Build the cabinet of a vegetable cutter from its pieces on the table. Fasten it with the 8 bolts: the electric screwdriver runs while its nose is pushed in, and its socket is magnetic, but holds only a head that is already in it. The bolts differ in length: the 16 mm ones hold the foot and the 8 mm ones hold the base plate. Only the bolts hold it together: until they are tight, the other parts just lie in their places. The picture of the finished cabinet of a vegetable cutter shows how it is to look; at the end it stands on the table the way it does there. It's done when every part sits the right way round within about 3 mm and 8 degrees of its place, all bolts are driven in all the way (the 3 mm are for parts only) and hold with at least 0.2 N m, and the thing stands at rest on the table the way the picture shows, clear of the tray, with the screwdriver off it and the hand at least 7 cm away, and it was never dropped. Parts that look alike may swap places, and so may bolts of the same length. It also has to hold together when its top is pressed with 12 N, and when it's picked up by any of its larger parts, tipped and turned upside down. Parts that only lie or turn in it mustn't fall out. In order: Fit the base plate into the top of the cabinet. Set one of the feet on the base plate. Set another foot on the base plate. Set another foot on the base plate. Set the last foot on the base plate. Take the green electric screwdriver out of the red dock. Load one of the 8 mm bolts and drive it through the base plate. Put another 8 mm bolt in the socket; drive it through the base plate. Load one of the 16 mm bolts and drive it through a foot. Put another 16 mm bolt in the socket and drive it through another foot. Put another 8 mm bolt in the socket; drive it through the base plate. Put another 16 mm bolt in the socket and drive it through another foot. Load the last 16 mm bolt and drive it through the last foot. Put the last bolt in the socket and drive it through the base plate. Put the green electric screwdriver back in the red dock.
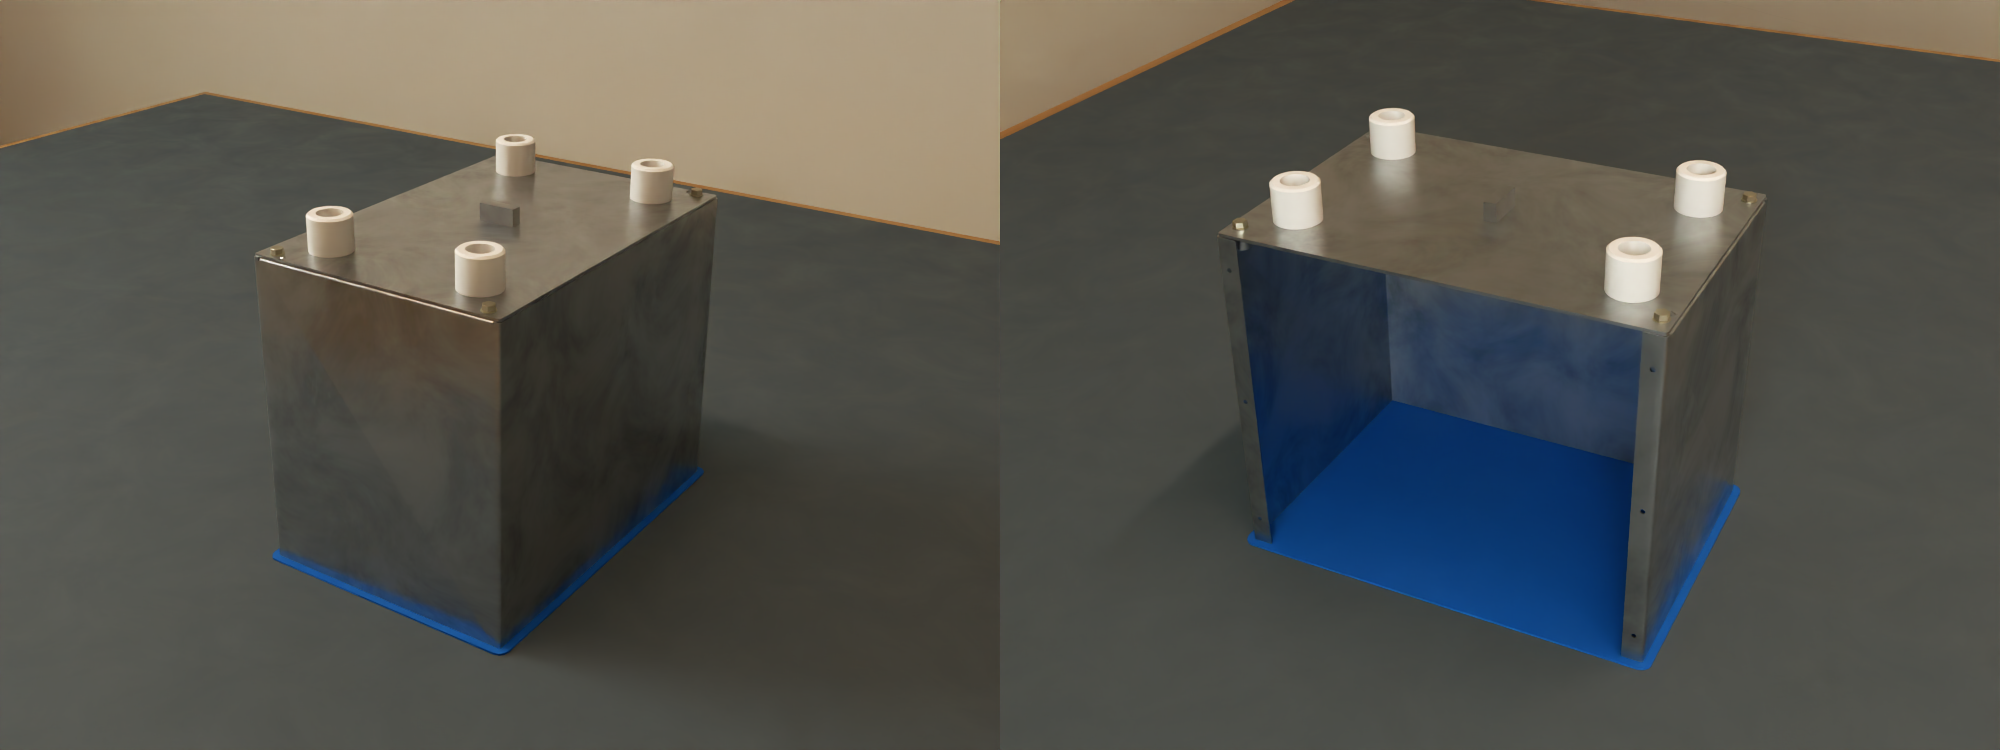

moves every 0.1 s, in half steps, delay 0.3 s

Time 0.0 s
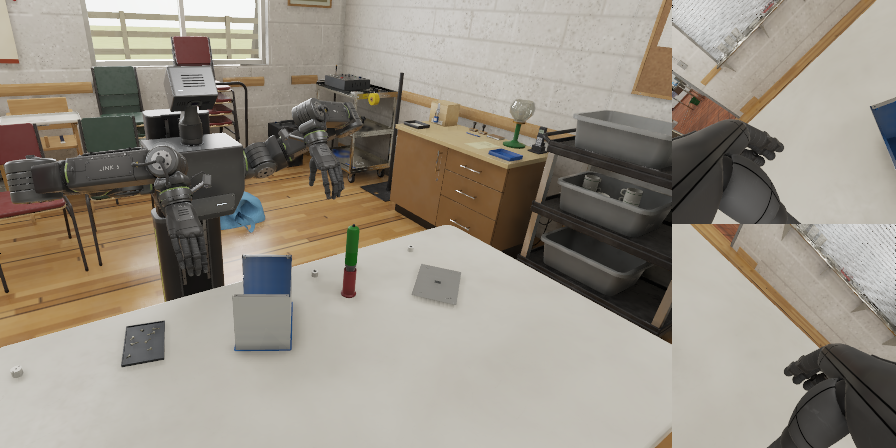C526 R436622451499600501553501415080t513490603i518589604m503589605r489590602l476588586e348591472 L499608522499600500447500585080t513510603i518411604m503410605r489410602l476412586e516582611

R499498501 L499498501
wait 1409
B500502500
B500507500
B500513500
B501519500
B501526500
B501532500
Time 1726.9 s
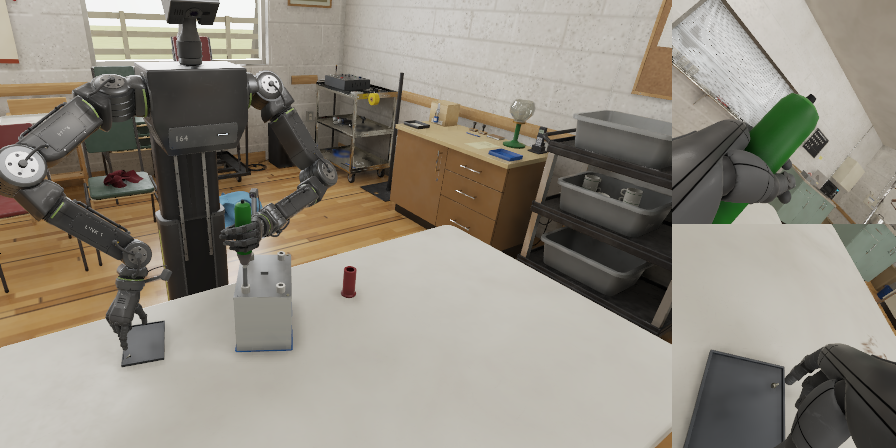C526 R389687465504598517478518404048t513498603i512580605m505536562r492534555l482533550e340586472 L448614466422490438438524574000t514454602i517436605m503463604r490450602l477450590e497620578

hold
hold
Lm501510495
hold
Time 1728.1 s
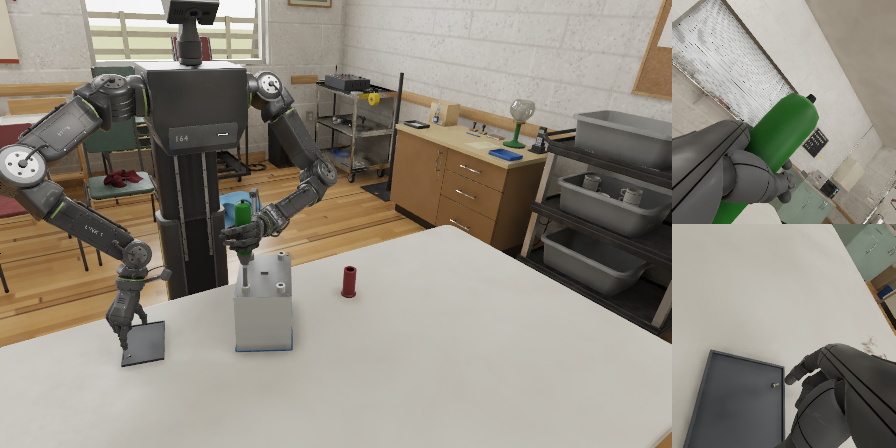C526 R389687465504598517478518404048t513498603i512580605m505536562r492534555l482533550e340586472 L448614466422490438438524574000t514454602i517436605m504462604r490450602l477450590e497620578

hold
hold
hold
hold
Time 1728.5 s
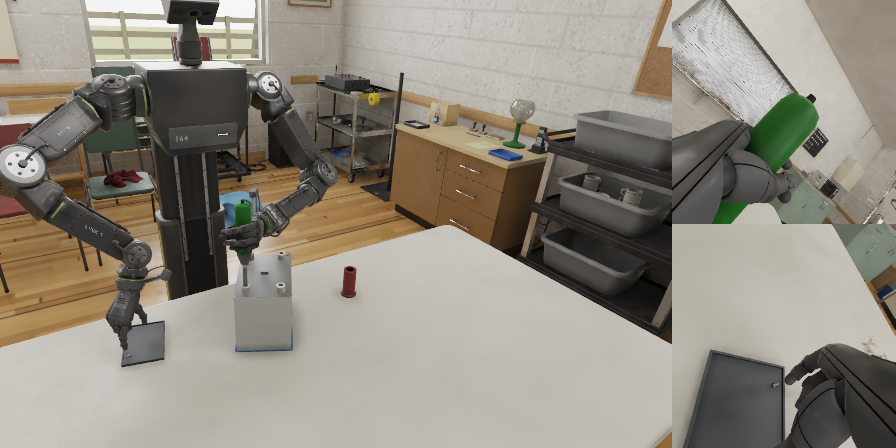C526 R389687465504598517478518404048t513498603i512580605m505536562r492534555l482533550e340586472 L448614466422490438438524574000t514454602i517436605m504462604r490450602l477450590e497620578

hold
hold
hold
hold
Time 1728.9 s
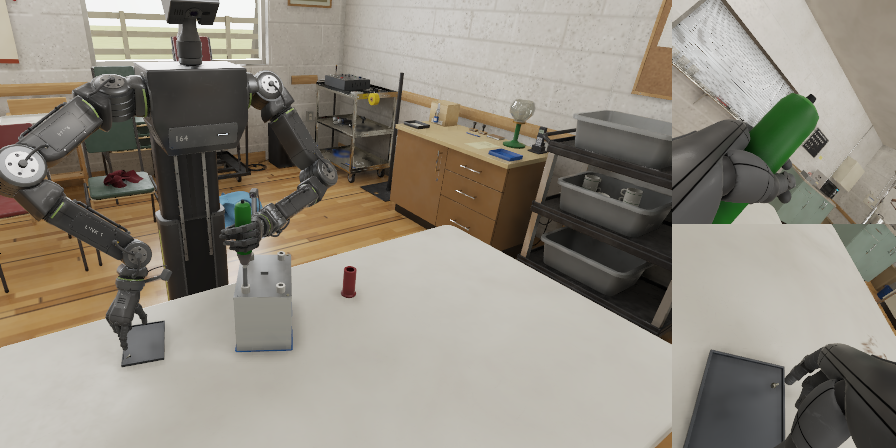C526 R389687465504598517478518404048t513498603i512580605m505536562r492534555l482533550e340586472 L448614466422490438438524574000t514454602i517436605m504462604r490450602l477450590e497620578

hold
hold
Lm501511494
hold
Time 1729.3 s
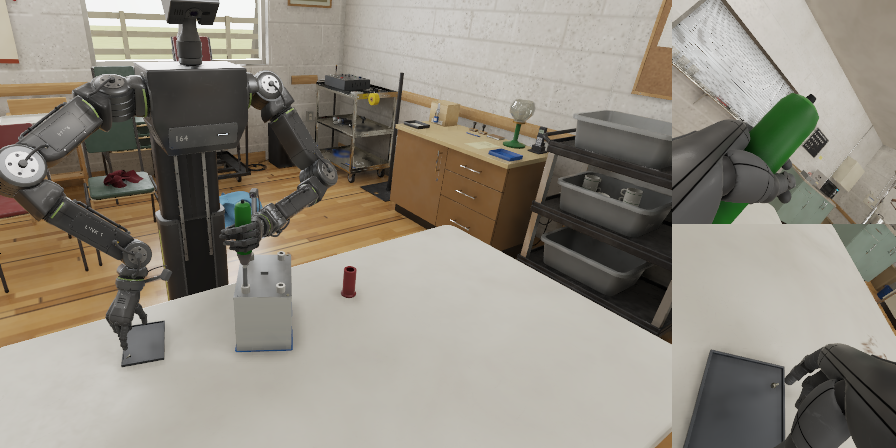C526 R389687465504598517478518404048t513498603i512580605m505536562r492534555l482533550e340586472 L448614466422490438438524574000t514454602i517436605m504462604r490450602l477450590e497620578

hold
Lm501510495
hold
hold
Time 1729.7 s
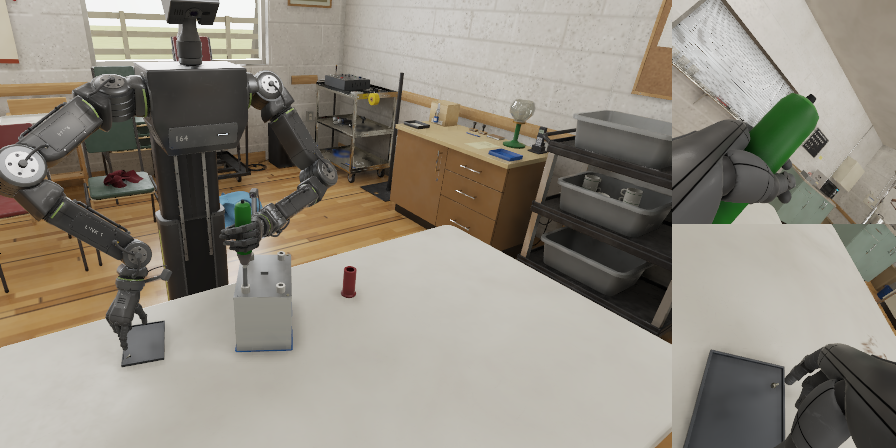C526 R389687465504598517478518404048t513498603i512580605m505536562r492534555l482533550e340586472 L448614466422490438438524574000t514454602i517436605m504463604r490450602l477450590e497620578

Lm501511494
hold
hold
Lm501510495
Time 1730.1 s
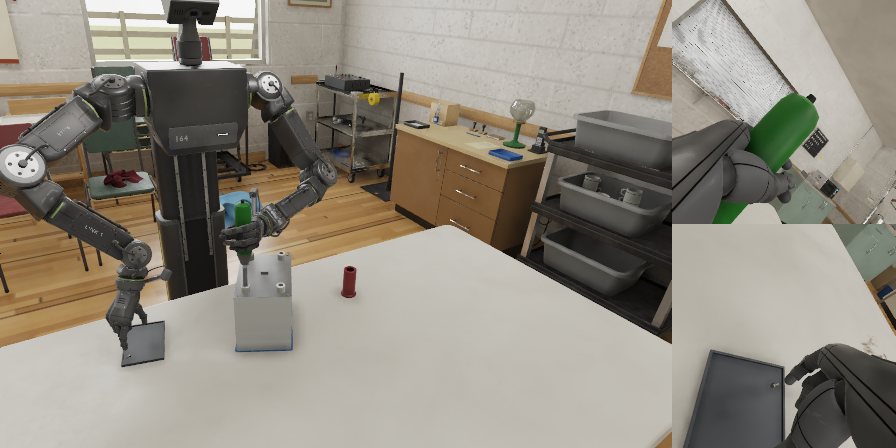C526 R389687465504598517478518404048t513498603i512580605m505536562r492534555l482533550e340586472 L448614466422490438438524574000t514454602i517436605m504462604r490450602l477450590e497620578

hold
hold
Lm501511494
hold
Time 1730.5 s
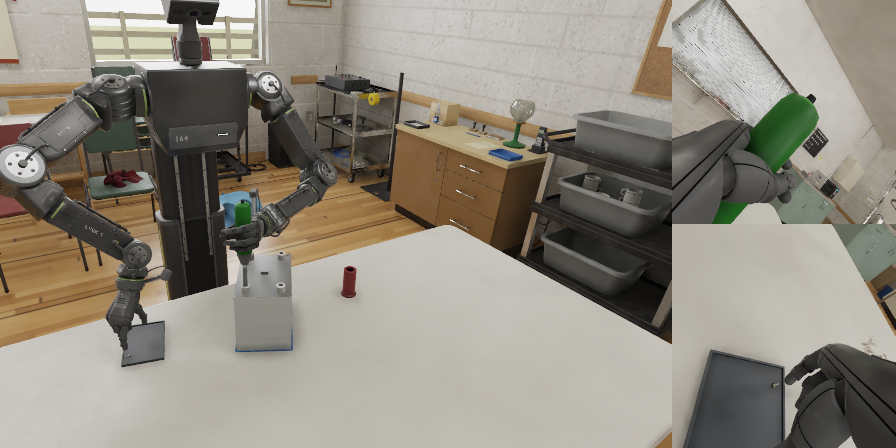C526 R389687465504598517478518404048t513498603i512580605m505536562r492534555l482533550e340586472 L448614466422490438438524574000t514454602i517436605m504463604r490450602l477450590e497620578

hold
Lm501510495l501500500
hold
hold
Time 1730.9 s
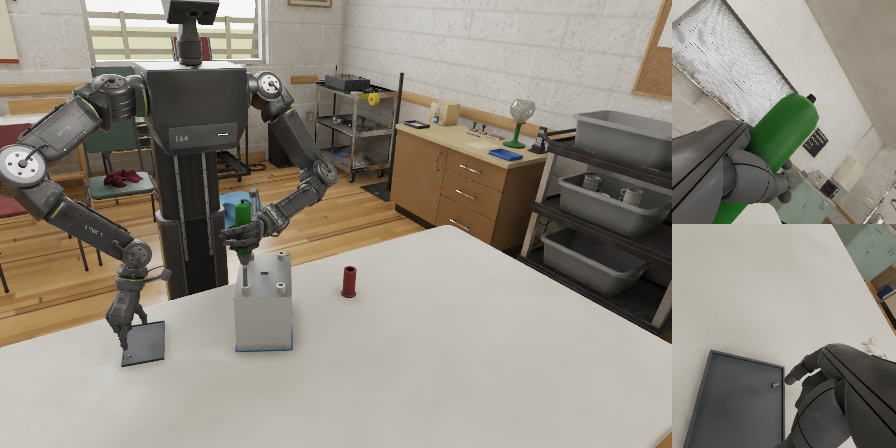C526 R389687465504598517478518404048t513498603i512580605m505536562r492534555l482533550e340586472 L448614466422490438438524574000t514454602i517436605m504463604r490450602l477450590e497620578

Lm501511494
hold
hold
Lm501510495
